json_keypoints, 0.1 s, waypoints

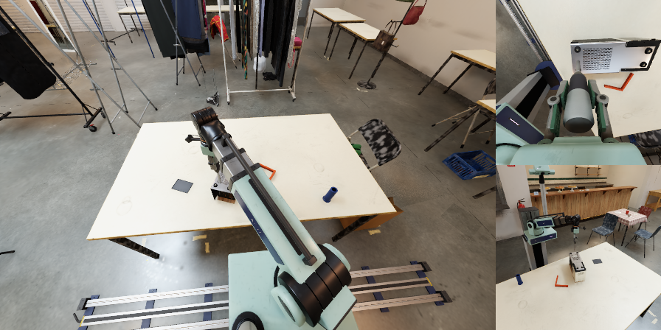R 502 265 1115, 0 0 -100, 94 -34 0, 34. Base. Camera 31 164 1678, 62 -5 -78, -9 -100 0
{"arm": {"points": [502.7, 265.6, 1235.2, 476.9, 274.1, 1115.3, 527.4, 256.1, 1115.1]}, "base": [0.0, 0.0, 0.000]}

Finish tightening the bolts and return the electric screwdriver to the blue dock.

{"arm": {"points": [513.3, 295.2, 1215.3, 502.8, 298.8, 1095.4, 521.7, 292.0, 1095.2]}}
